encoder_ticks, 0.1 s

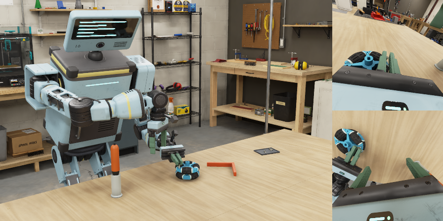R joints 102 -2 -79 75 -104 97 45, 490 73 178, 0 0 -100, 50 -87 0, 100. L joints 5 15 -8 119 -150 19 -18, 474 195 79, 93 -34 -17, -34 -94 1, 8. Torso joints 439. Base. Camera 1825 -874 707, -78 58 -22, 60 80 -1
3204,2030,1145,2898,867,3155,2556,100,2101,2221,1957,3404,337,2263,1846,8,439,0,0,2048

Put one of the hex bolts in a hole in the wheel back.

3205,2030,1145,2899,867,3155,2556,100,2099,2218,1963,3408,347,2268,1835,0,439,0,0,2048
